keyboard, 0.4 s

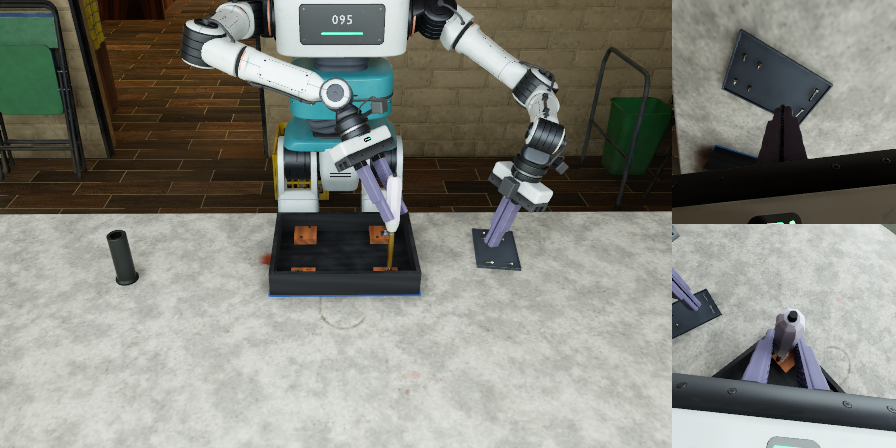R 116 612 960, 44 76 -48, -74 0 -68, 28. L 350 735 1037, -26 96 -2, 50 11 -86, 2. Base. Camera 781, 0 56 83, 100 0 0

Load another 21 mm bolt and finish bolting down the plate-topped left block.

R> f1 x28 L> a13 r4 w4 i4 q14 j7 x2
